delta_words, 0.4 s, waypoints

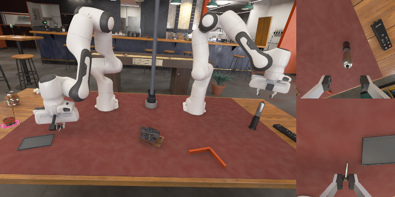R -449 515 704, -1 100 8, -97 1 -23, 11. L 776 340 915, 0 100 1, 88 0 -48, 55. Camera 597, 3 41 91, 100 -6 0

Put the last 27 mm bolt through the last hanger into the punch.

R right 90 up 10 away 20 tipaway 13 ccw 28 tipleft 5 close 4 L right 0
